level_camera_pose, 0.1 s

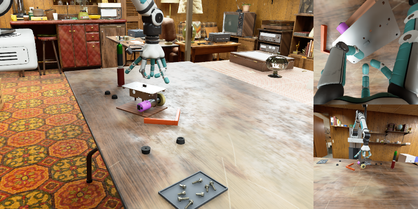R -22 302 1154, -2 100 0, 63 2 78, 24, tips 0 -20 132, 113 -36 129, 12 16 132, -12 16 132, -111 -36 131. Base. Camera 437, 0 35 94, 100 0 0
R495576538498600500563502578024t500500500i500500500m500500500r500500500l500500500 B500500500

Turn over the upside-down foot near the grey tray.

R497573539498600500563502578024l498499498
